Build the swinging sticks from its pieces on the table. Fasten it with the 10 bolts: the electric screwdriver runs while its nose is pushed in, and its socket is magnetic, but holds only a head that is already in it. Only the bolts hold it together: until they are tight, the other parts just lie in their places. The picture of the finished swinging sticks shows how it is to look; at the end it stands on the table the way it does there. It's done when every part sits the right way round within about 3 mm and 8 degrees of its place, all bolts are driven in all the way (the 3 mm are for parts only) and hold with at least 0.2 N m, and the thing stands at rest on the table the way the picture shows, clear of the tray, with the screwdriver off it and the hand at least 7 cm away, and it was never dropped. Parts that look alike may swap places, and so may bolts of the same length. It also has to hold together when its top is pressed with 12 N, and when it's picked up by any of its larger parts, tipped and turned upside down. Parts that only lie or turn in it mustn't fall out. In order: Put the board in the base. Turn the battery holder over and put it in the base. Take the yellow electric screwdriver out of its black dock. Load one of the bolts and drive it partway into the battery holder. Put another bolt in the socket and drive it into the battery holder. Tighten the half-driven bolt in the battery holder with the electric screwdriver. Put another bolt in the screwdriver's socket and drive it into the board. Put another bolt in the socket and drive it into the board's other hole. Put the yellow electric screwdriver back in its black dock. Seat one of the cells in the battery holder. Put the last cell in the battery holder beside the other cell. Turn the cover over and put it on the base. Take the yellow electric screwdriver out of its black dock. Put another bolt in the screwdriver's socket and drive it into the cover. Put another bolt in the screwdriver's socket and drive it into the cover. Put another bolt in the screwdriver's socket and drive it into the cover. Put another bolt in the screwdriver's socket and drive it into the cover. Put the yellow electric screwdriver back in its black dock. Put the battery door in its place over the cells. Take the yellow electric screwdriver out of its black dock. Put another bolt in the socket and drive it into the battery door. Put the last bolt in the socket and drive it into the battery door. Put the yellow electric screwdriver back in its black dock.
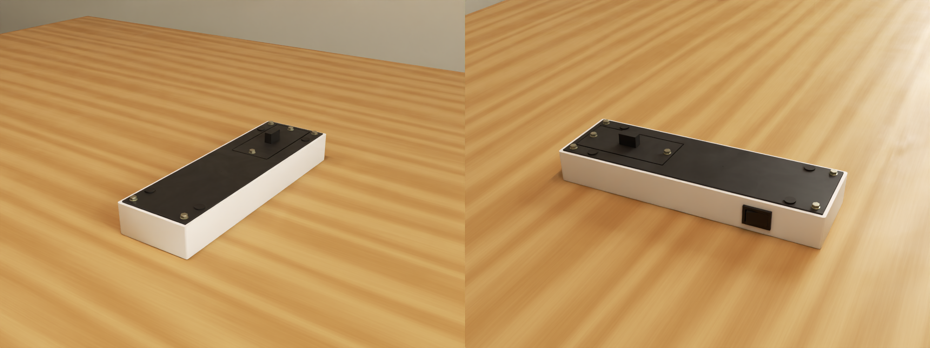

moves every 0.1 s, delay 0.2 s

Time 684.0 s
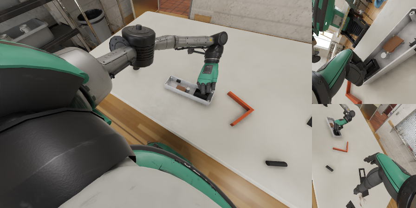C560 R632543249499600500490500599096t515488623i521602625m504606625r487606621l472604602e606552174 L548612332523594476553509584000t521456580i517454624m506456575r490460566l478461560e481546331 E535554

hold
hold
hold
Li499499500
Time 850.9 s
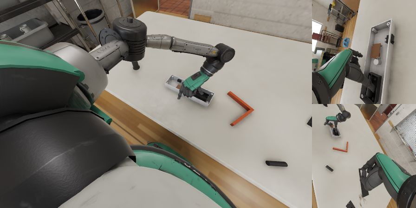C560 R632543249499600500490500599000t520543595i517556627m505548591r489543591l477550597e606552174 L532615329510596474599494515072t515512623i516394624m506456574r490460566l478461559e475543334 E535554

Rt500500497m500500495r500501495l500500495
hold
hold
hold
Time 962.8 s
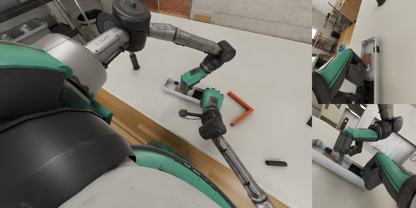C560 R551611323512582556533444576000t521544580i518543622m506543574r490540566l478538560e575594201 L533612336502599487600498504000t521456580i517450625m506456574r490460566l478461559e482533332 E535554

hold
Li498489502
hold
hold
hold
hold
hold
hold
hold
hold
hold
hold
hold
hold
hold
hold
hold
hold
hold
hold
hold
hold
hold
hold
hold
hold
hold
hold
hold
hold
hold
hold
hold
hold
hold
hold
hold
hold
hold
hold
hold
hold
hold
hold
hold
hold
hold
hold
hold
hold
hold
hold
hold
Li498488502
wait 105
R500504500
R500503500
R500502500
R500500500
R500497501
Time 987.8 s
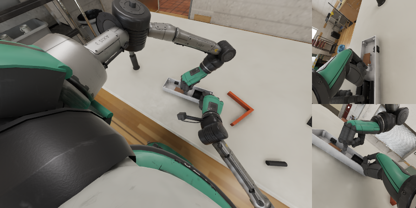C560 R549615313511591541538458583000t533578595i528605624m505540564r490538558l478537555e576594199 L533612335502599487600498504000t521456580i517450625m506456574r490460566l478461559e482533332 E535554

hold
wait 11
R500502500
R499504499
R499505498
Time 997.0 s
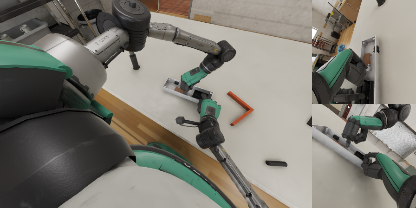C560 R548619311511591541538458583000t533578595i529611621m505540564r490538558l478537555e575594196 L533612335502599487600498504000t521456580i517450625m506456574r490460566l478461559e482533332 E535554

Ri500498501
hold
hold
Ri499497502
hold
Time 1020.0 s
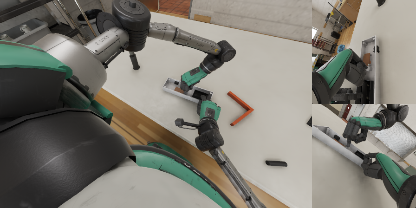C560 R547619309511590542538457582000t533578595i529610622m505540564r490538558l478537555e575594194 L533612336502599487600498504000t521456580i517450625m506456574r490460566l478461559e482533332 E535554

Ri499493502
Li498490502
Ri500494501
Ri500495501
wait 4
Ri500496501
hold
hold
Ri500495502
hold
hold
hold
Ri500496502
hold
hold
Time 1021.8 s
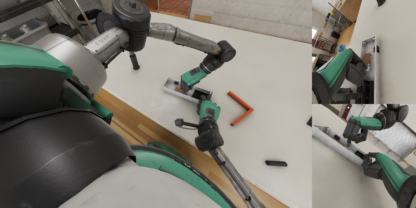C560 R547619309511590541538457582000t533578595i529609621m505540564r490538558l478537555e575594194 L533612336502599487600498504000t521456580i517450625m506456574r490460566l478461559e482533332 E535554

hold
Ri500496501
Ri500497501
hold
Ri499496501
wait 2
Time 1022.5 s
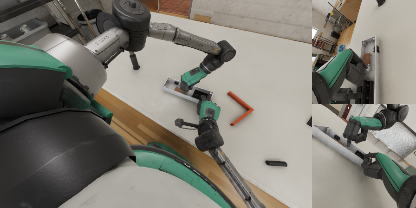C560 R547619309511590541538457582000t533578595i529610622m505540564r490538558l478537555e575594194 L533612336502599487600498504000t521456580i517450625m506456574r490460566l478461559e482533332 E535554

hold
hold
hold
Ri500496501
hold
hold
Ri500496502
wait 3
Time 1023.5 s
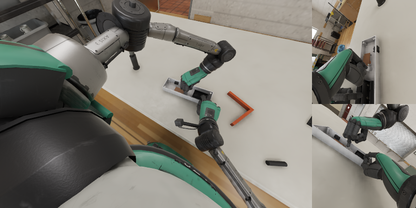C560 R547619309511590541538458582000t533578595i529610621m505540564r490538558l478537555e575594194 L533612335502599487600498504000t521456580i517450625m506456574r490460566l478461559e482533332 E535554

hold
hold
hold
hold
hold
hold
hold
hold
hold
hold
hold
hold
Ri500497501
hold
hold
hold
hold
Ri500496501
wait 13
Li499489502
hold
hold
hold
hold
Li498489502
Ri499497502
hold
hold
Ri500497501
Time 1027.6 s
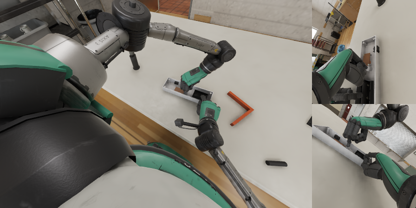C560 R547619309511590541538458582000t533578595i529610621m505540564r490538558l478537555e575594194 L533612336502599487600498504000t521456580i517450625m506456574r490460566l478461559e482533332 E535554

Ri500498501
hold
hold
hold
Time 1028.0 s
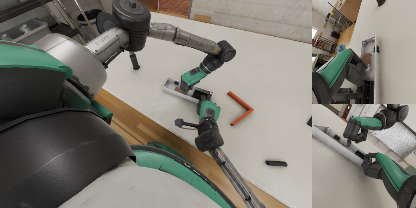C560 R547619309511590541538458582000t533578595i529611621m505540564r490538558l478537555e575594194 L533612336502599487600498504000t521456580i517450625m506456574r490460566l478461559e482533332 E535554

Ri500497501
hold
hold
Ri501498500
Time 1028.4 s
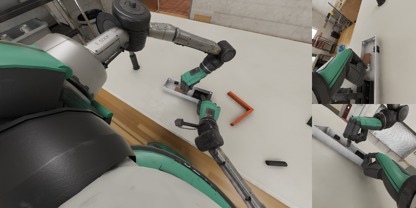C560 R547619309511590541538458582000t533578595i529611621m505540564r490538558l478537555e575594194 L533612336502599487600498504000t521456580i517450625m506456574r490460566l478461559e482533332 E535554

Ri501497500
Ri500496500
Ri500495501
Ri500495502
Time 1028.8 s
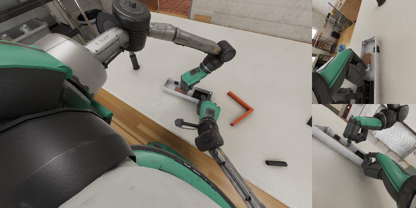C560 R547619309511590541538458582000t533578595i529611621m505540564r490538558l478537555e575594194 L533612336502599487600498504000t521456580i517450625m506456574r490460566l478461559e482533332 E535554

Ri500496501
Ri499496502
Ri499494502
Ri499496502
Ri499495502 Li498490502
hold
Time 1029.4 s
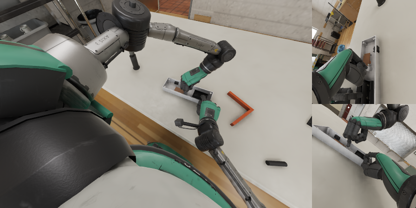C560 R547619309511590541538458582000t533578595i529609621m505540564r490538558l478537555e574594194 L533612336502599487600498504000t521456580i517450625m506456574r490460566l478461559e482533332 E535554

hold
hold
Ri500496502
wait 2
Ri500496501
Ri500497501
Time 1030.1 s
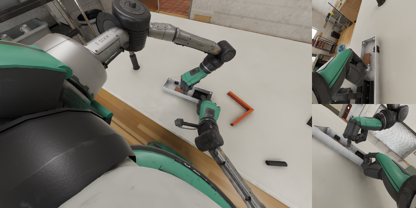C560 R547619309511590542538457582000t533578595i529609622m505540564r490538558l478537555e575594194 L533612336502599487600498504000t521456580i517450625m506456574r490460566l478461559e482533332 E535554

R500502500
hold
hold
R499501500
hold
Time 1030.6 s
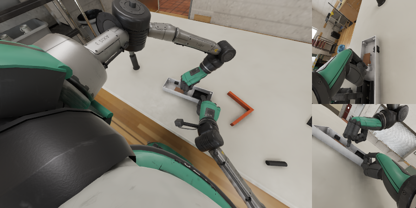C560 R547619309511590542538457582000t533578595i529610622m505540564r490538558l478537555e575594194 L533612336502599487600498504000t521456580i517450625m506456574r490460566l478461559e482533332 E535554

hold
Ri500496501
hold
hold
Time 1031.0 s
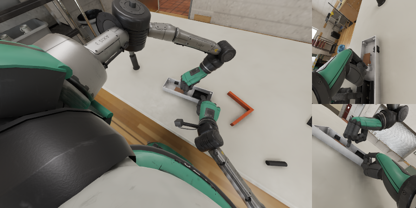C560 R547619309511590541538458582000t533578595i529610622m505540564r490538558l478537555e574594194 L533612336502599487600498504000t521456580i517450625m506456574r490460566l478461559e482533332 E535554

hold
Ri499497501
hold
hold
hold
hold
hold
hold
Ri500497501
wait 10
Ri500496501
hold
hold
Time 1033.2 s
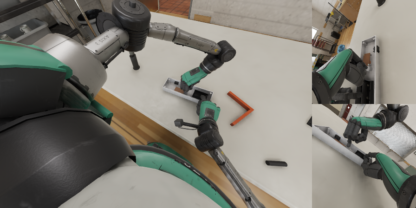C560 R547619309511590541538458582000t533578595i529610621m505540564r490538558l478537555e574594194 L533612335502599487600498504000t521456580i517450625m506456574r490460566l478461559e482533332 E535554

hold
Ri500496502
hold
Ri500497502
hold
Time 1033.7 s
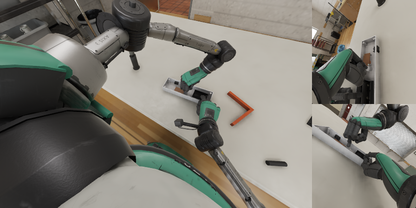C560 R547619309511590541538458582000t533578595i529609621m505540564r490538558l478537555e574594194 L533612335502599487600498504000t521456580i517450625m506456574r490460566l478461559e482533332 E535554

Ri500497501
Ri500498500
hold
hold
hold
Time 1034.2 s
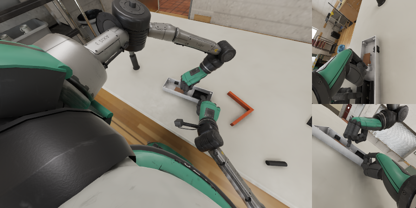C560 R547619309511590541538458582000t533578595i529610621m505540564r490538558l478537555e574594194 L533612336502599487600498504000t521456580i517450625m506456574r490460566l478461559e482533332 E535554

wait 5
Ri500497501
hold
hold
hold
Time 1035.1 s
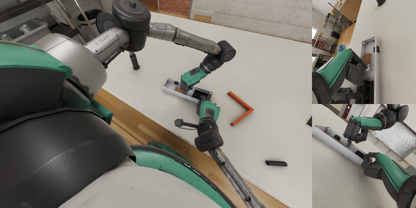C560 R547619309511590541538458582000t533578595i529610621m505540564r490538558l478537555e574594194 L533612336502599487600498504000t521456580i517450625m506456574r490460566l478461559e482533332 E535554

hold
Ri500498501
hold
hold
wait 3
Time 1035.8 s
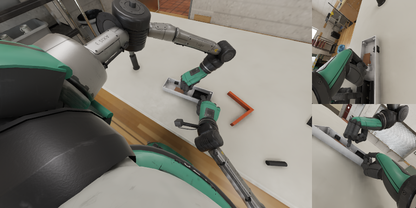C560 R547619309511590541538458582000t533578595i529610621m505540564r490538558l478537555e574594194 L533612336502599487600498504000t521456580i517450625m506456574r490460566l478461559e482533332 E535554

hold
hold
hold
hold
hold
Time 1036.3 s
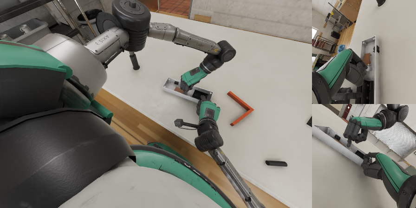C560 R547619309511590541538458582000t533578595i529610621m505540564r490538558l478537555e574594194 L533612336502599487600498504000t521456580i517450625m506456574r490460566l478461559e482533332 E535554

hold
R501501501
hold
Ri499498501
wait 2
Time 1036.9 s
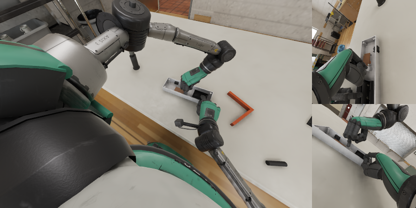C560 R547619309511590541538458582000t533578595i529610621m505540564r490538558l478537555e575594194 L533612336502599487600498504000t521456580i517450625m506456574r490460566l478461559e482533332 E535554

hold
hold
hold
hold
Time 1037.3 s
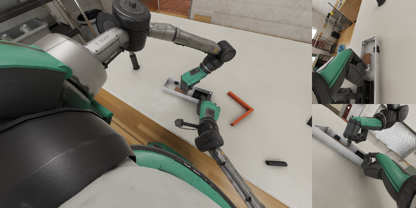C560 R547619309511590541537458583000t533578595i529610621m505540564r490538558l478537555e575594194 L533612336502599487600498504000t521456580i517450625m506456574r490460566l478461559e482533332 E535554

hold
Ri500497501
hold
hold
R500501501i499497501
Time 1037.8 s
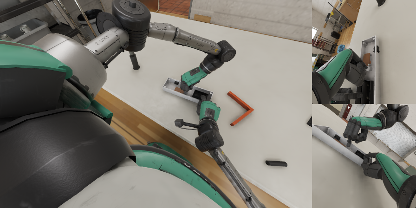C560 R547619309511590541537458583000t533578595i529610621m505540564r490538558l478537555e575594194 L533612336502599487600498504000t521456580i517450625m506456574r490460566l478461559e482533332 E535554

hold
hold
hold
hold
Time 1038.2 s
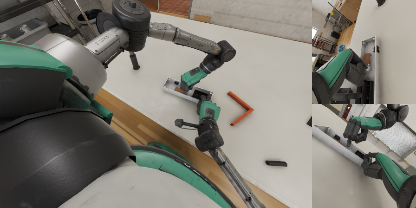C560 R547619309511590541537458582000t533578595i529610621m505540564r490538558l478537555e575594194 L533612336502599487600498504000t521456580i517450625m506456574r490460566l478461559e482533332 E535554

hold
hold
hold
Li499489502
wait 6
Li498490502
hold
hold
hold
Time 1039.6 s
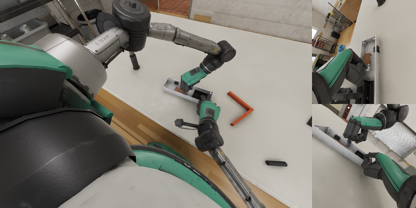C560 R547619309511590541537458582000t533578595i529610621m505540564r490538558l478537555e575594194 L533612336502599487600498504000t521456580i517450625m506456574r490460566l478461559e482533332 E535554

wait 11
Ri500497501
hold
hold
hold
hold
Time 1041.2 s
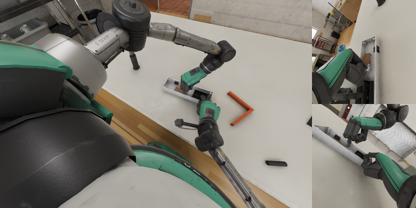C560 R547619309511590541537458582000t533578595i529610621m505540564r490538558l478537555e575594194 L533612336502599487600498504000t521456580i517450625m506456574r490460566l478461559e482533332 E535554

hold
Ri499498501
hold
hold
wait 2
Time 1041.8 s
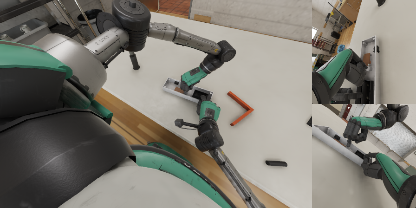C560 R547619309511590541537458582000t533578595i529610621m505540564r490538558l478537555e575594194 L533612336502599487600498504000t521456580i517450625m506456574r490460566l478461559e482533332 E535554

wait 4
Ri500497501
hold
hold
R500500501i500497500
hold
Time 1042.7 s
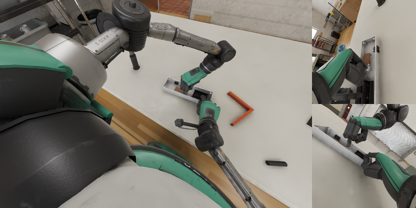C560 R547619309511590541537458582000t533578595i529610621m505540564r490538558l478537555e575594194 L533612336502599487600498504000t521456580i517450625m506456574r490460566l478461559e482533332 E535554

R500499500
R500499500
R500499500i499498501
hold
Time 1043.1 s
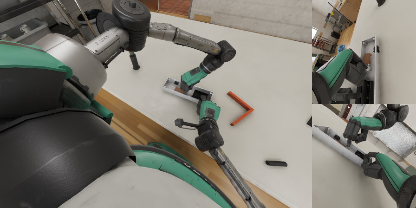C560 R547619309511590541538458583000t533578595i529609621m505540564r490538558l478537555e575594194 L533612335502599487600498504000t521456580i517450625m506456574r490460566l478461559e482533332 E535554

R500498501
R500498501
R500497500i500500501
R500495500i500502500
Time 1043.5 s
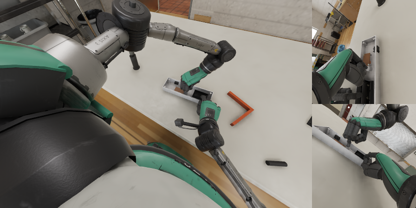C560 R547618309511591541538458583000t533578595i528607622m505540564r490538558l478537555e575594194 L533612335502599487600498504000t521456580i517450625m506456574r490460566l478461559e482533332 E535554

R499493499i501503499
R499491499
R499488498e503499502
R499487498
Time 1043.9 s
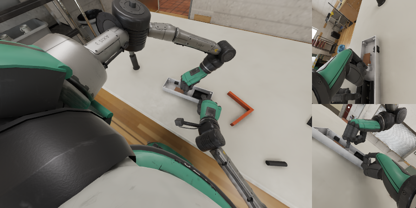C560 R547616309511591541538458583000t533578595i528609622m505540564r490538558l478537555e575594194 L533612335502599487600498504000t521456580i517450625m506456574r490460566l478461559e482533332 E535554

hold
R500497500
hold
hold
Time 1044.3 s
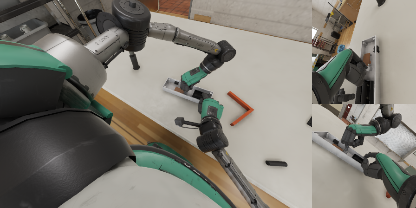C560 R547612308511591541538458583000t533578595i529610621m505540564r490538558l478537555e575594195 L533612335502599487600498504000t521456580i517450625m506456574r490460566l478461559e482533332 E535554

hold
hold
hold
hold
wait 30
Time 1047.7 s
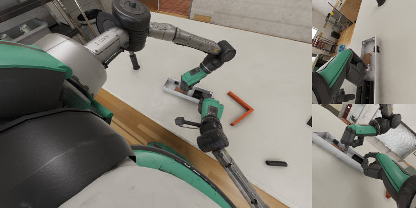C560 R547612308511591541538458583000t533578595i529610621m505540564r490538558l478537555e575594195 L533612335502599487600498504000t521456580i517450625m506456574r490460566l478461559e482533332 E535554

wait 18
L499504499
L499503499
L500502499
hold
L499501499
L498500499
L499500500
